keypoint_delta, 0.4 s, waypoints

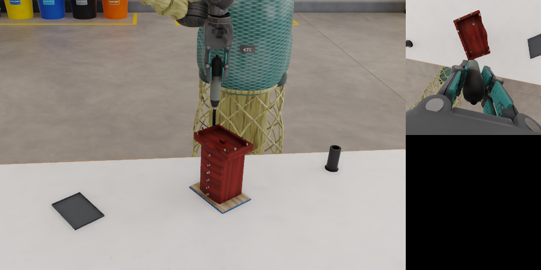R 54 470 1229, -1 100 -1, -100 -1 -4, 30. Base. Camera 854, 1 49 87, 100 -3 0

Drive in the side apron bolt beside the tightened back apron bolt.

R500503500471501499531501501 B500500500
